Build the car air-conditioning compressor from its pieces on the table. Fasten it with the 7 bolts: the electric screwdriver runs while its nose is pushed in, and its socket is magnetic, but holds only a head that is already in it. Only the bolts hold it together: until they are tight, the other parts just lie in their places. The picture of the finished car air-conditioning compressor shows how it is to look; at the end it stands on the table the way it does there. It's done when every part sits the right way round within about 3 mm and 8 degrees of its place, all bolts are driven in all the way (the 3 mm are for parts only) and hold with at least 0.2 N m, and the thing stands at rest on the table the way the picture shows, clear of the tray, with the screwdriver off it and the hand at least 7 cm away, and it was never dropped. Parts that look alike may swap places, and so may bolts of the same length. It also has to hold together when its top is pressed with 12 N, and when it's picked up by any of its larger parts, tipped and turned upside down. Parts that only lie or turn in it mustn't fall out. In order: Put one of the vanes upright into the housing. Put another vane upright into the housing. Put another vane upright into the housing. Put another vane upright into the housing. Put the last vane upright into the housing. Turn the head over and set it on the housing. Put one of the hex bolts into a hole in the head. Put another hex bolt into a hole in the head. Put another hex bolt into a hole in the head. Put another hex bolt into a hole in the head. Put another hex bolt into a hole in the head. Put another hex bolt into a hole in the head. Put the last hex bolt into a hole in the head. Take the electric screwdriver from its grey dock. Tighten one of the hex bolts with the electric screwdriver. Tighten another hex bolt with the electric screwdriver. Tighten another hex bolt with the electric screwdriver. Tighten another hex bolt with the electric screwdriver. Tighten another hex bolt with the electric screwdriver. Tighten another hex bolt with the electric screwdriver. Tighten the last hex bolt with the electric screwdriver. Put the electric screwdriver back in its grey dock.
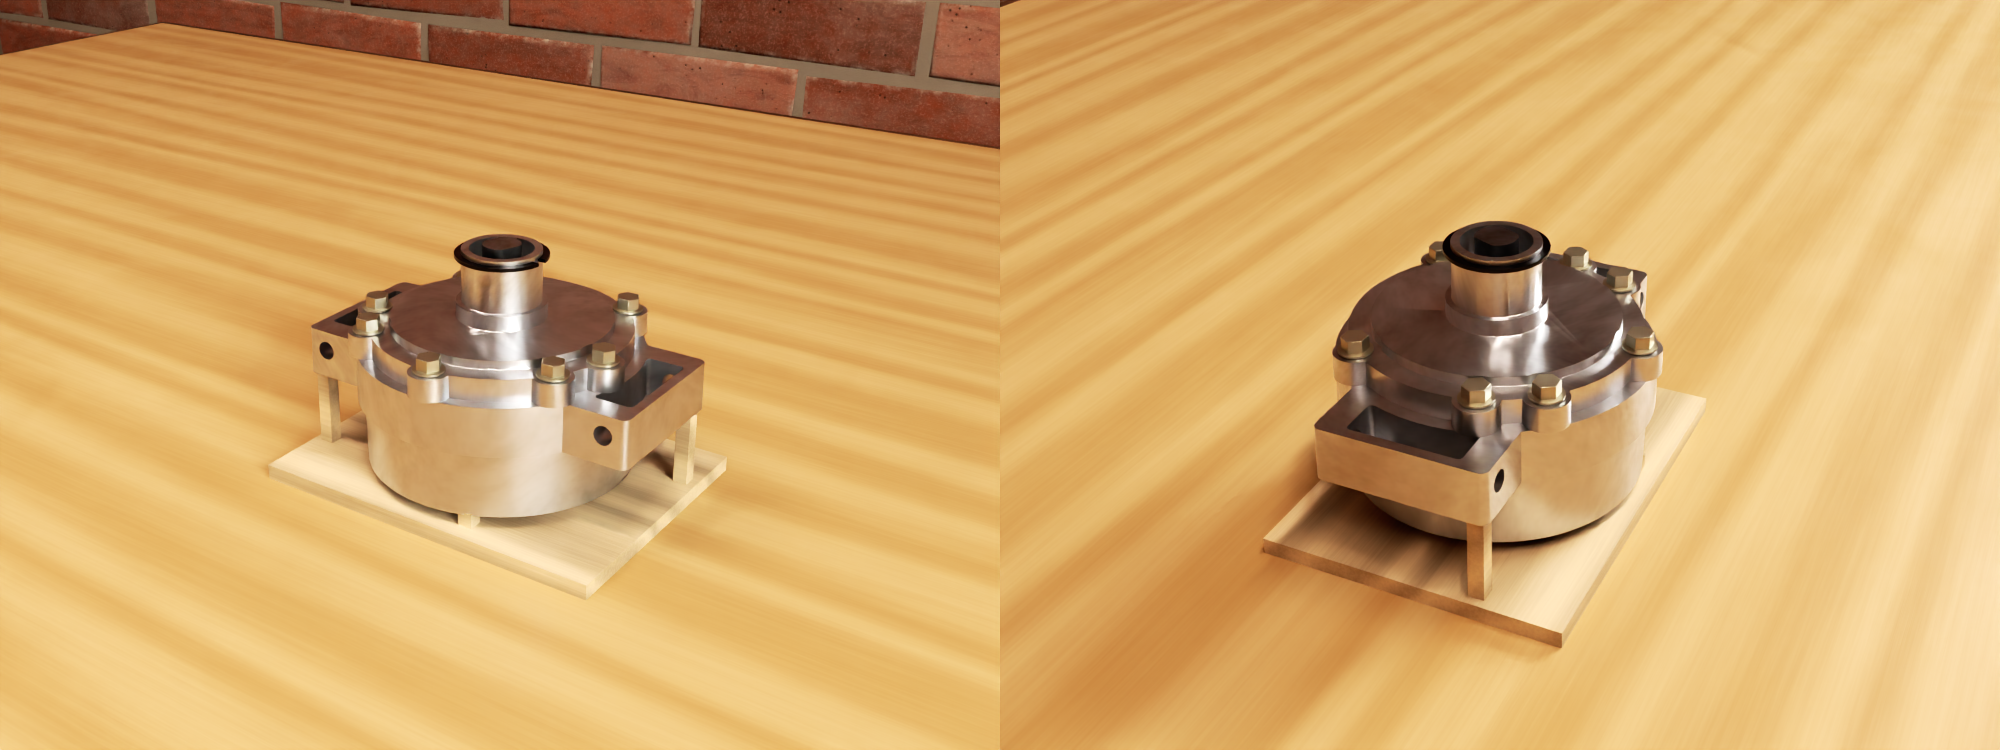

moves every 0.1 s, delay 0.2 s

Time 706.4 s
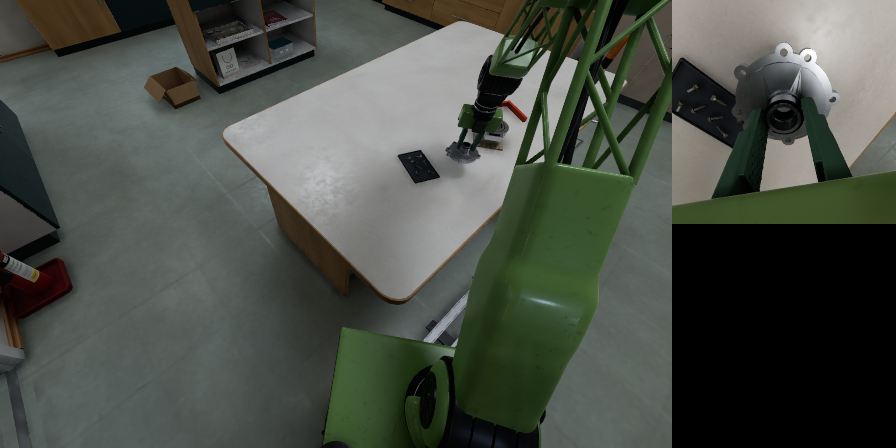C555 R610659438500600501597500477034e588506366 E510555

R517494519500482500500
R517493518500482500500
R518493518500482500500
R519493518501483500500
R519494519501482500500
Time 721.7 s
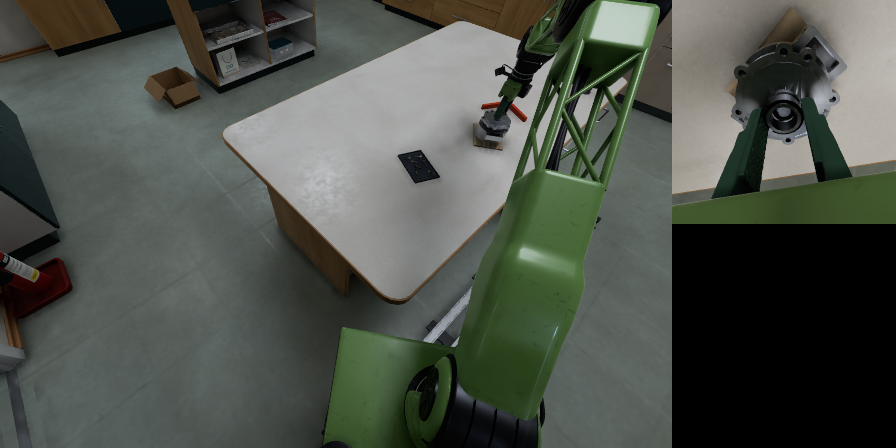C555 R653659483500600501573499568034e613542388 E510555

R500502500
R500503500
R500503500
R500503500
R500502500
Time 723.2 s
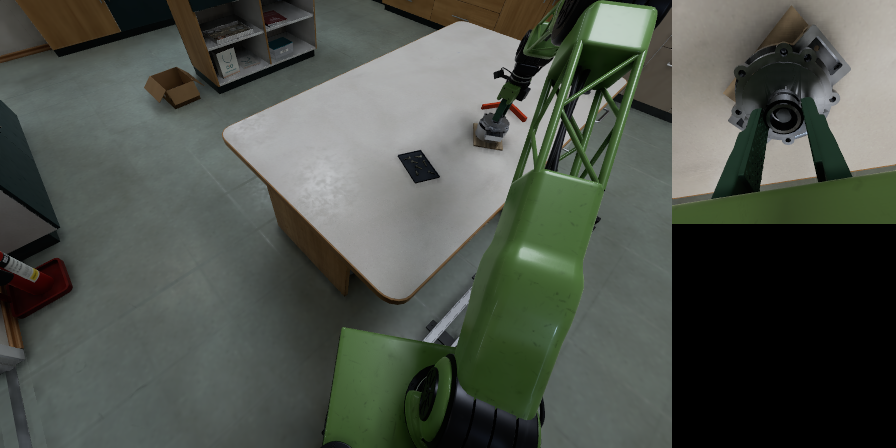C555 R653662483500600502573499568034e613543389 E510555

R500502501
R500499500
R500500500
R500502500
R500504500
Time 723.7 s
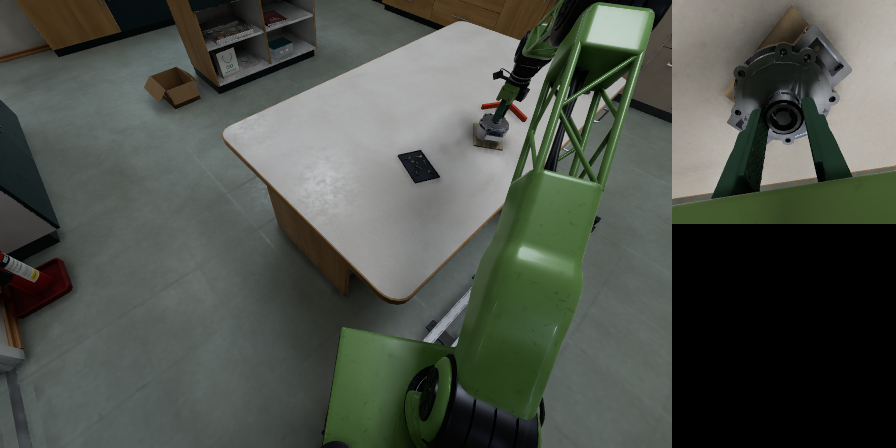C555 R653663483500600501573499568034e613544389 E510555

R500505500
hold
R500506500499500500500
R500505499
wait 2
R500504499
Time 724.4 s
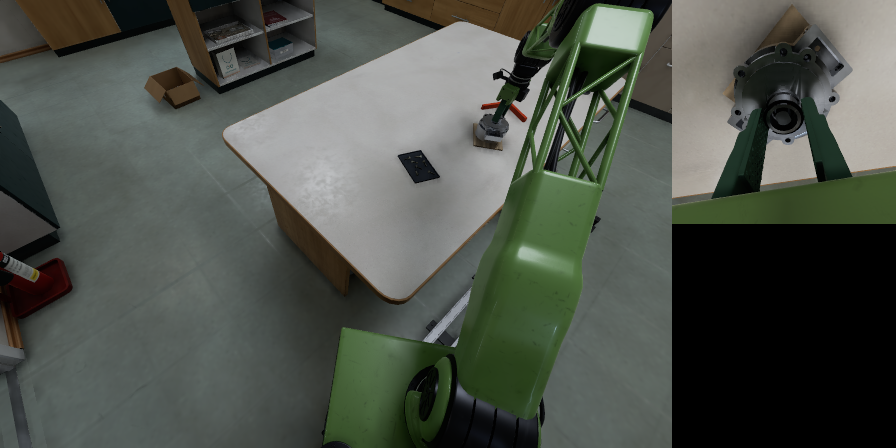C555 R653663483499600501573500568034e613544390 E510555

hold
R500503499
R499503499
R499502499
R499502500
R500503501
hold
R501502500
hold
R501503500
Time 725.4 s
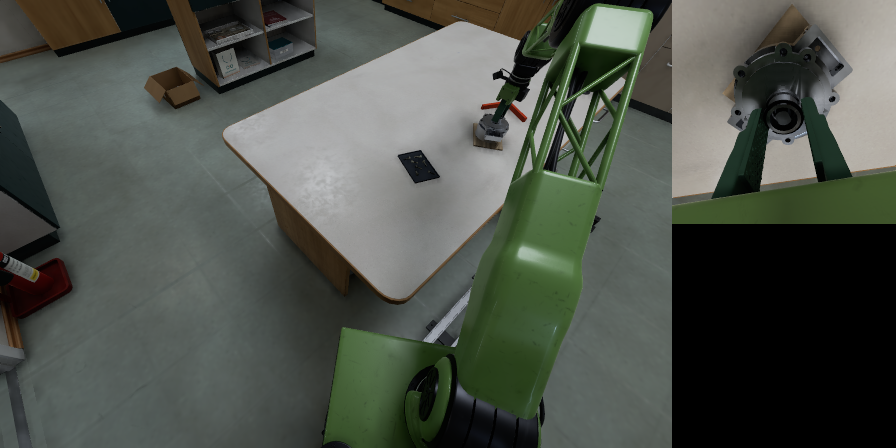C555 R653663483500600500573500568034e613545390 E510555

R502502500
R501502499
R501503498
hold
R500502498
R500502497499500500500
R499503497
R499503498
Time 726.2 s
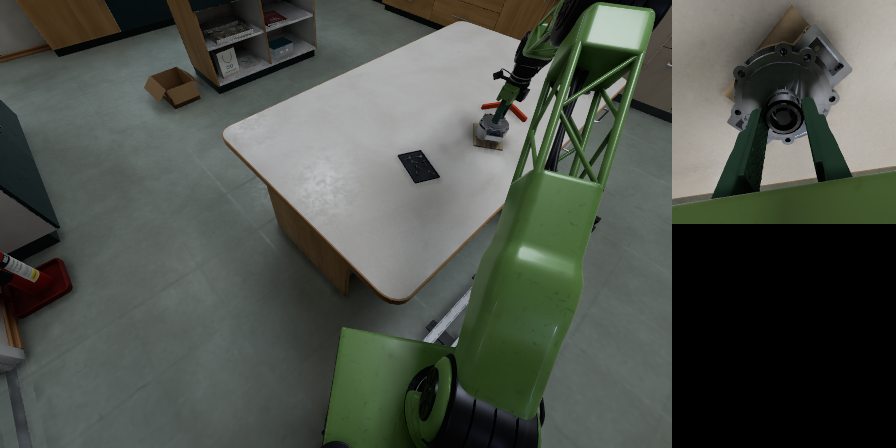C555 R653663483500600501573499568034e613544389 E510555

R498503498
R498503499
hold
R500499500500500500500
hold
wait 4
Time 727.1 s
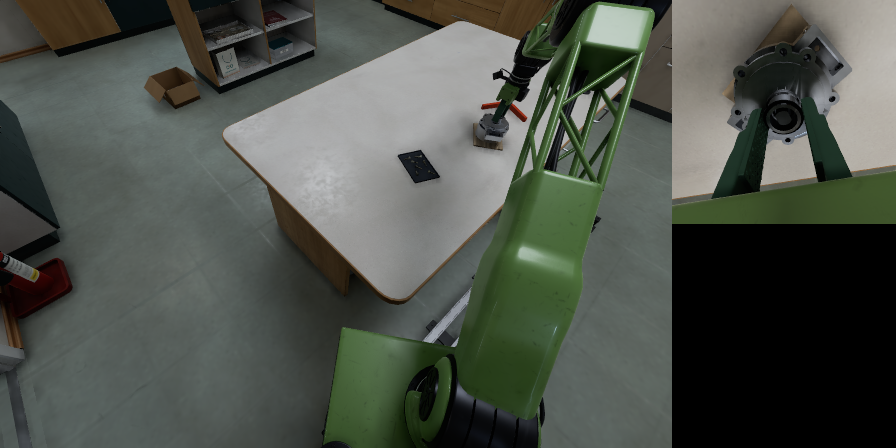C555 R653663483500600501573499568034e613544389 E510555

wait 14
R499501500
R499503500
R499504500
R500503500
R500503500
hold
hold
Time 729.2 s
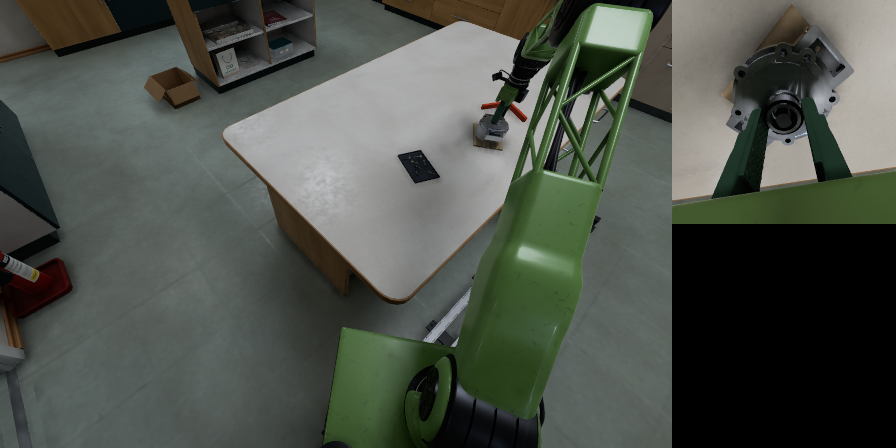C555 R653664483500600501574499568034e613545390 E510555

R500502500
hold
R499502499
R499503500
hold
R499502501
R500503501
hold
R501502501
hold
R501503500
hold
R501502499
hold
R500503498
hold
R499503498
hold
R498502498
hold
R498503499
R499503500
R499503502
R500503502
R501502502
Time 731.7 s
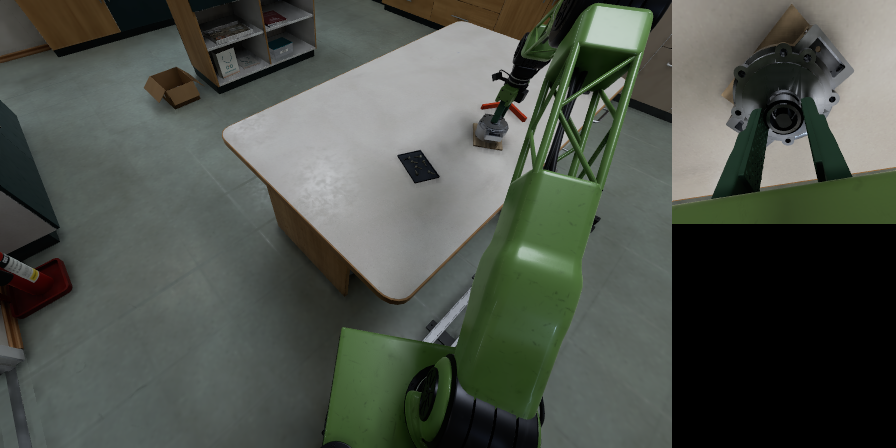C555 R653664483500600501573499568034e613544390 E510555

hold
R501503501
R501503500
hold
R500500500
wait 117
R501500500500500500515
R501499500500500500508
R501498500500500500518
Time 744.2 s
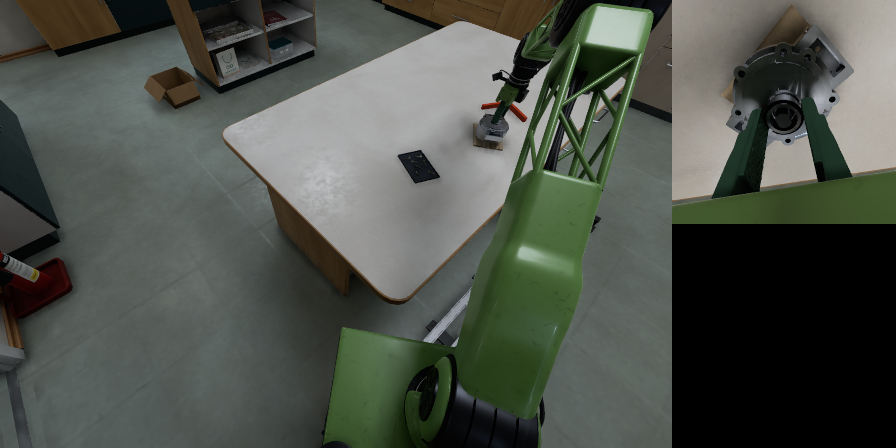C555 R653664483500600501573499568034e613544390 E510555

R500497500
R499494500
R498486499
R493480496499501499496
R479481487498505498500
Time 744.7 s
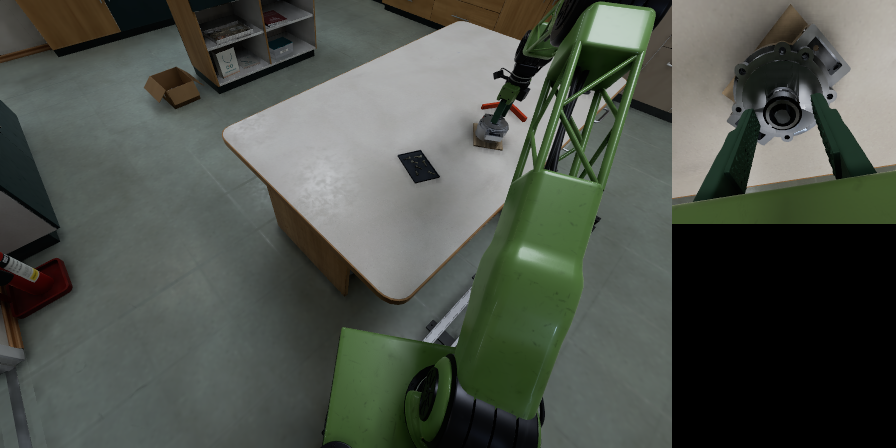C555 R653661483500600501573499568052e613544389 E510555

R465485480497508497493
R459486475496509497500
R459491472496509498496
R458499470497510499500
R457506469498511499497
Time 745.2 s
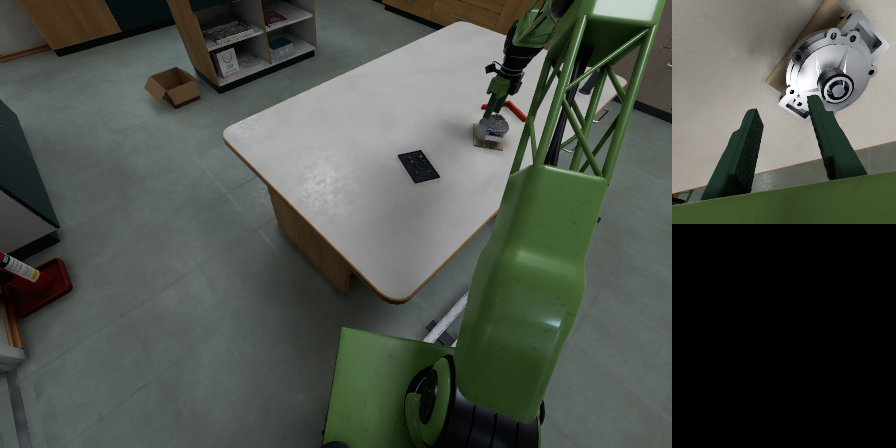C555 R638653474504600497581499559042e604531384 E510555

R457513470500511500500
R458516470501512501497
R459517469502512502500
R460518469502511502497
R460516470502511501500
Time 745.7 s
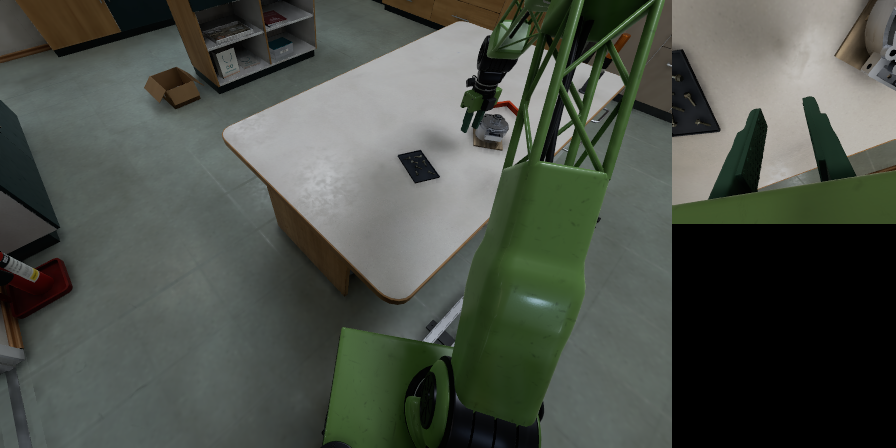C555 R615658457503600496591499541037e591519378 E510555

R460515471501510501497
R459514471500509501500
R460513470500509500497
R460513469499509500500
R461512470499508500497
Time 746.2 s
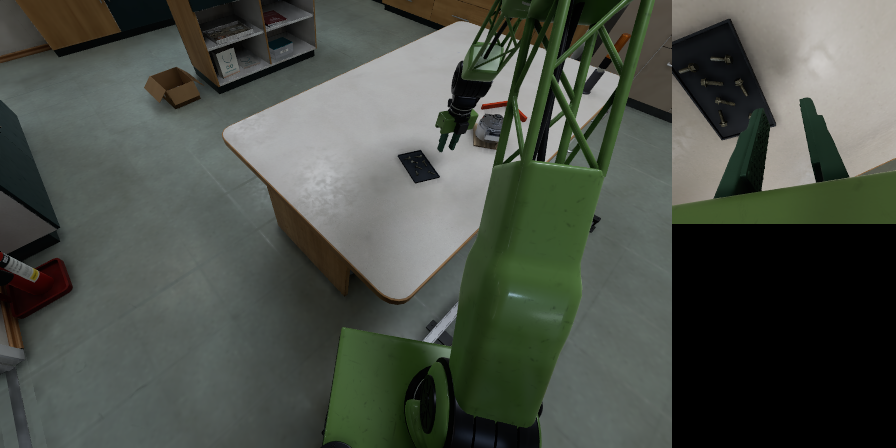C555 R594666441501600498597499523029e580512374 E510555

R462513473499507500500
R466515477498506501500
R479518486498504501500
R491518494499502500500
R497513498500501500500
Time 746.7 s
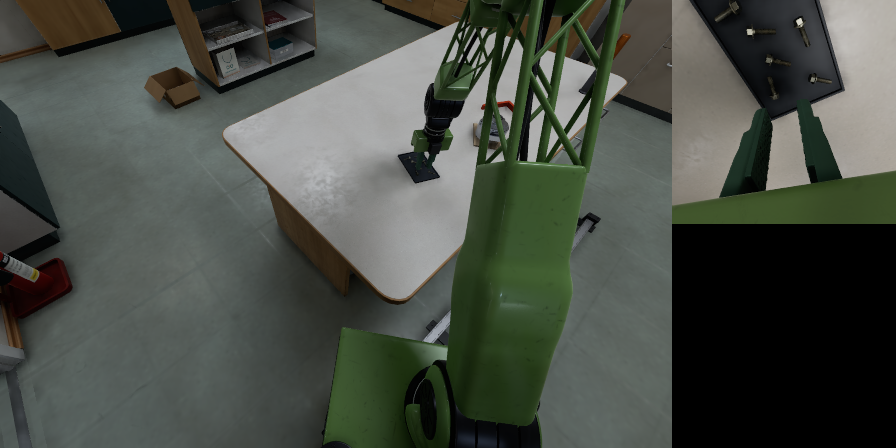C555 R575674427501600496600500509026e569510374 E510555

R500507499
R501503500
hold
hold
hold
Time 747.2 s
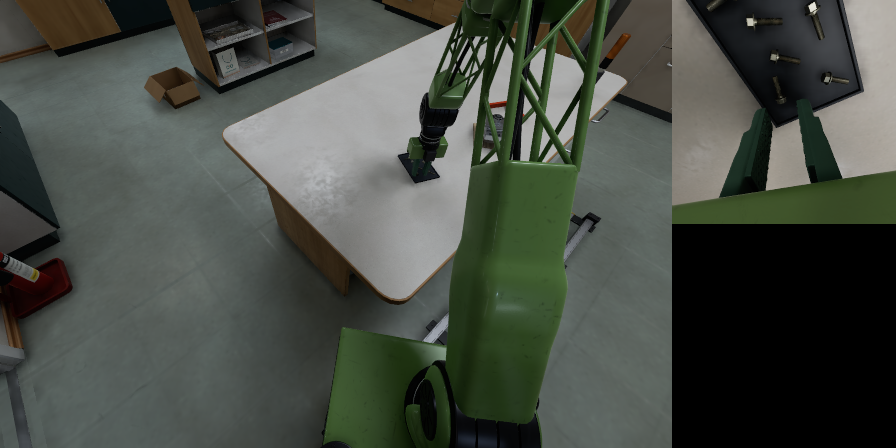C555 R573679426501600496600499508026e568513377 E510555

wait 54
R500501500500500500490
R501502501
R501503501
R500503501
R500503501
R501504500
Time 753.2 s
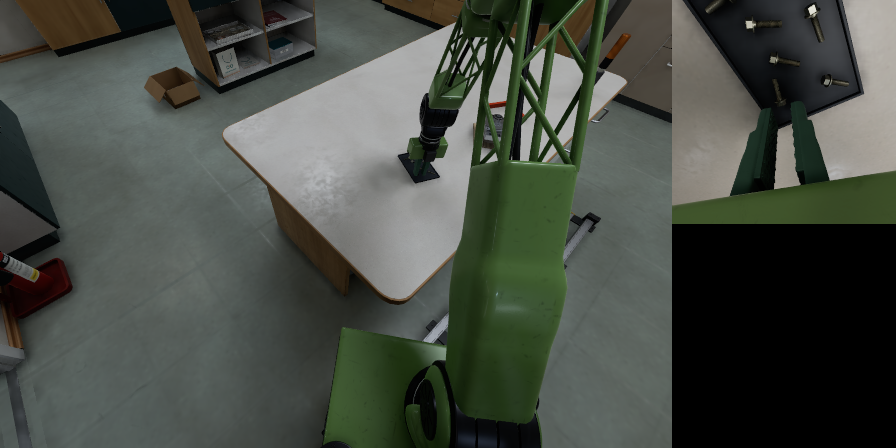C555 R574680426501600496600500508016e568514377 E510555

R501504500
R499504500
R499503500
R500503500
R501503500
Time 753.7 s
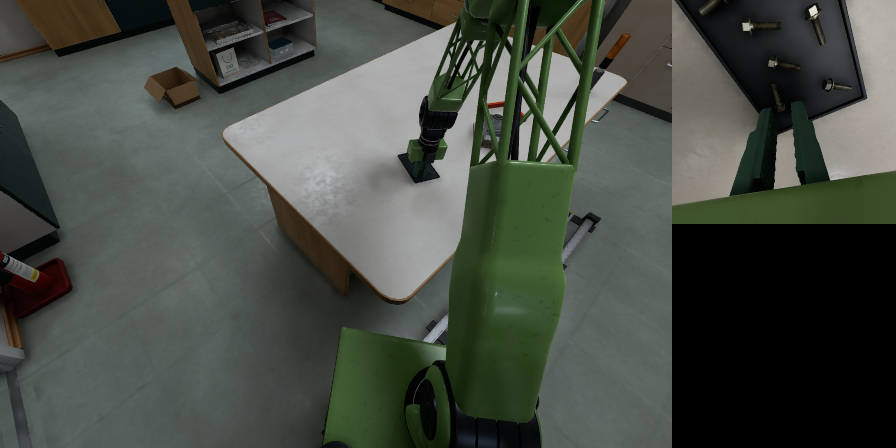C555 R574682427501600496600499508016e568515379 E510555

R501503500
R501503500
R501503500
R500505500
R500500500
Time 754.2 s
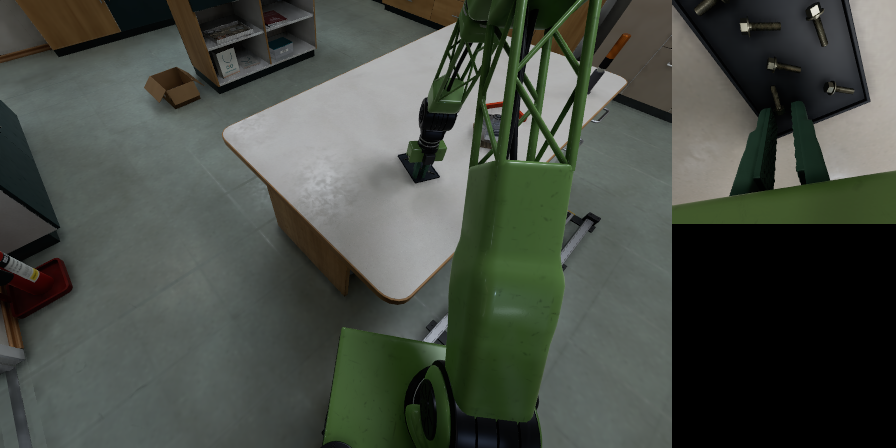C555 R574683427501600496600500508016e568516380 E510555

hold
hold
hold
hold
hold
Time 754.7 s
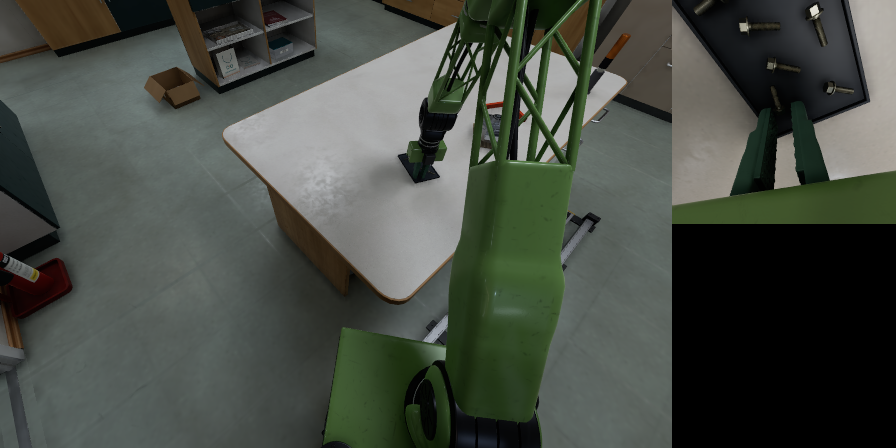C555 R574683427501600495600500508016e568516379 E510555

R500501500500500500497
hold
R500502500
hold
R500501500500499500487
hold
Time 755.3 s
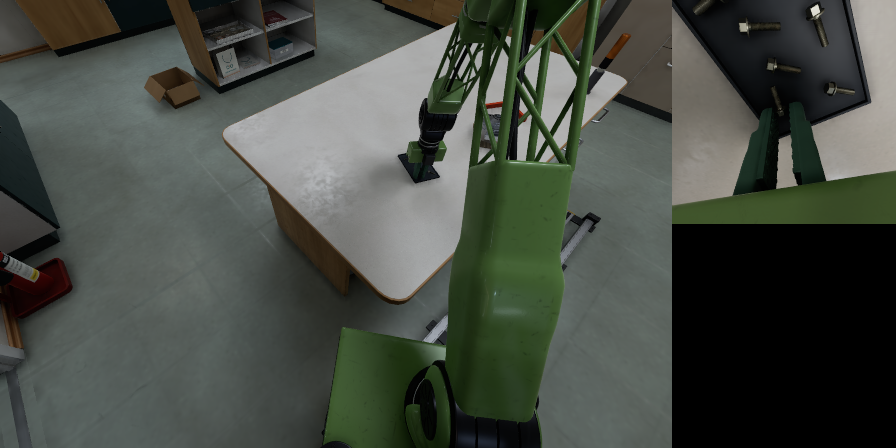C555 R574683427501600496600500508013e568516380 E510555

R500500500500500500500
hold
hold
hold
hold
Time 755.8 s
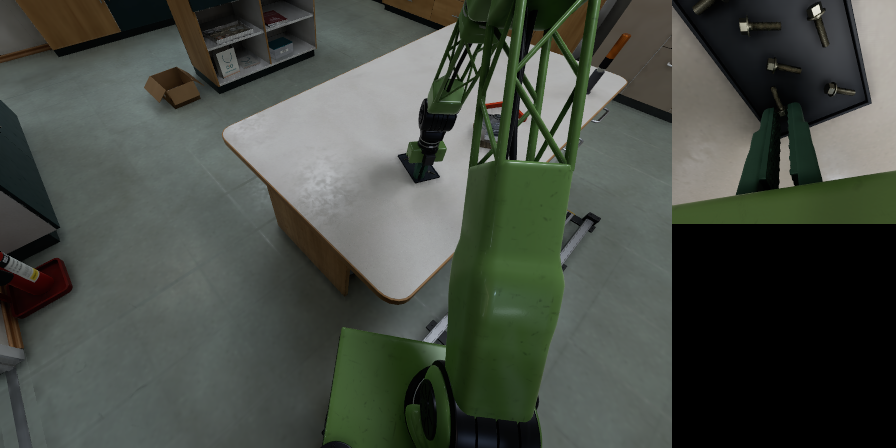C555 R574683427501600496600500509010e568516380 E510555

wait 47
R500499500
R499492500
R499485500
R499477499
R499475498
R500479498
R500487501
